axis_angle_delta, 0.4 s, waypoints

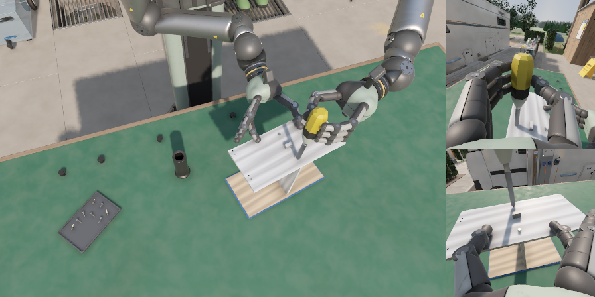R 508 51 968, 95 0 -31, 0 -100 -1, 100, tips 0 -60 145, 23 102 129, 0 57 146, -23 103 129. L 593 73 1109, 26 -97 -1, -97 -26 1, 27, tips 0 23 144, 23 -21 147, 0 -21 146, -23 -21 146. Base. Camera 863 -233 1634, -46 18 -87, 33 94 2

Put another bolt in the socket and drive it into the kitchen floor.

right position: 0.0 0.0 0.0; gripper: 10.0; thumb: 0.0 0.1 0.0; index: 0.0 0.0 0.0; middle: 0.0 0.0 0.0; ring: 0.0 0.0 0.0
left position: 0.0 0.0 0.2; rotation: 0.53 0.84 0.12 0.2; gripper: 1.2; thumb: 0.0 -2.4 -1.0; index: 0.0 1.4 -0.4; middle: 0.0 1.3 -0.4; ring: 0.0 1.5 -0.5
base: 0.0 0.0 0.0
